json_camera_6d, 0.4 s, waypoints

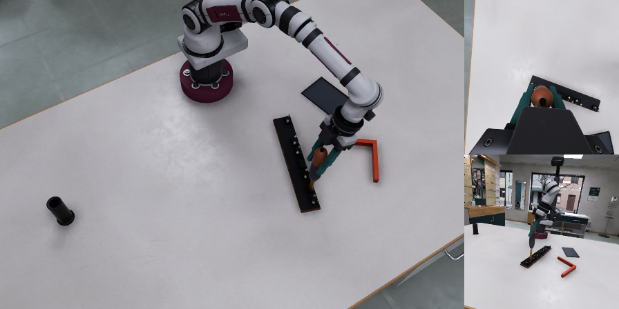R 208 22 1144, -29 61 73, -46 -76 46, 32. Camera 1184, -1 -51 -86
{"arm": {"position": [0.208, 0.022, 1.144], "rotation": [-0.841, 0.203, -0.502, -0.457, -0.762, 0.458], "gripper": 0.032}}

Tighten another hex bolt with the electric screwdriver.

{"arm": {"position": [0.207, 0.024, 1.148], "rotation": [-0.842, 0.204, -0.500, -0.457, -0.763, 0.457], "gripper": 0.000}}
